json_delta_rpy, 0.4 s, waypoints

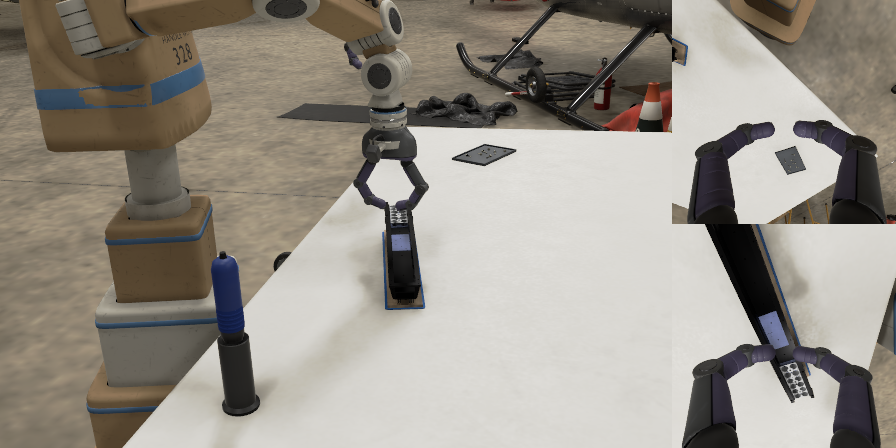R 453 -217 105, 0 2 -100, -90 43 1, 18, tips 0 -17 130, 0 17 130. L 431 238 262, 0 0 -100, -44 90 0, 19, tips 0 18 129, 0 -17 131. Base. Camera 376 -1410 558, -1 93 -37, 100 -1 -6

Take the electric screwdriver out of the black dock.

{"right": {"position": {"x": 2.1, "y": -0.9, "z": 8.1}, "rotation": {"roll": -0.6, "pitch": -0.5, "yaw": 39.1}, "grip": 0.15, "thumb": {"thumb_x": 0.0, "thumb_y": -1.0, "thumb_z": 0.0}, "index": {"index_x": 0.0, "index_y": -0.3, "index_z": -0.1}}, "left": {"position": {"x": -0.1, "y": -0.3, "z": 0.3}, "thumb": {"thumb_x": 0.0, "thumb_y": 0.1, "thumb_z": 0.0}, "index": {"index_x": 0.0, "index_y": -0.1, "index_z": -0.1}}}
